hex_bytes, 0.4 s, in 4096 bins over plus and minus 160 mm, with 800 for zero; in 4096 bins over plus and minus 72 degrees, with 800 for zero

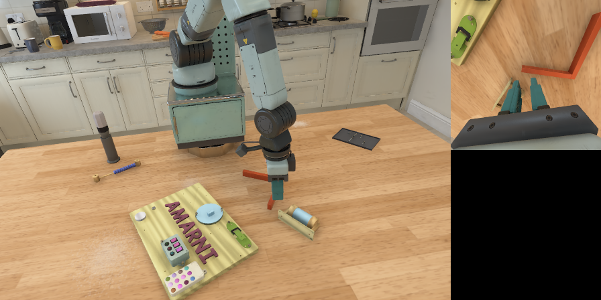R 109 512 571, 6 100 0, 7 0 100, 22. Camera 575, -4 54 84, 100 7 0

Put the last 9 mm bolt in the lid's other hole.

486B158687F781769FC3E
